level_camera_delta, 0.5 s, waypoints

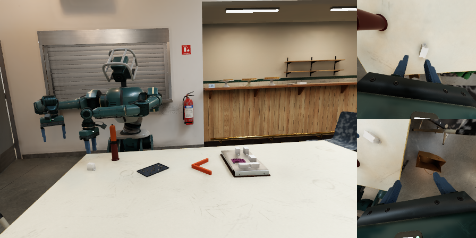R -707 285 1126, 0 100 0, -83 0 -56, 84. L -502 359 1113, 0 100 0, -23 0 -97, 42. Base. Camera 467, -1 18 98, 100 4 0

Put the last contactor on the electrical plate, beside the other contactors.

L498552477500506500500 B500500500
